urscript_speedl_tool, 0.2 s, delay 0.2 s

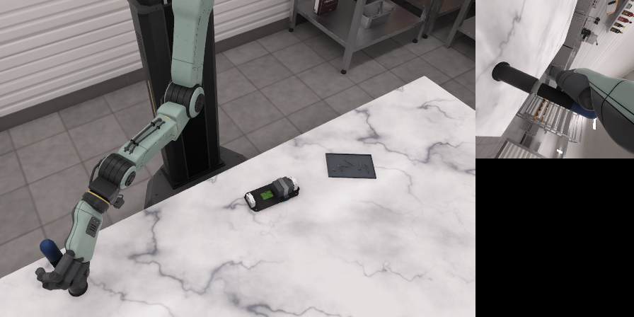R -435 849 404, -88 32 -35, 38 3 -93, 0, tips 79 114 95, 30 96 126, 6 101 133, -17 94 126. Camera 996, 0 76 65, 100 0 0

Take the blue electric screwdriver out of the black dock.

speedl(in_tool([-0.003, -0.039, 0.015, 0.00, 0.00, 0.00]), a=5)
rq_move(255)
set_thumb([0.000, 0.000, 0.000])
set_index([0.000, 0.000, 0.000])
set_middle([0.000, 0.000, 0.000])
set_ring([0.000, 0.000, 0.000])
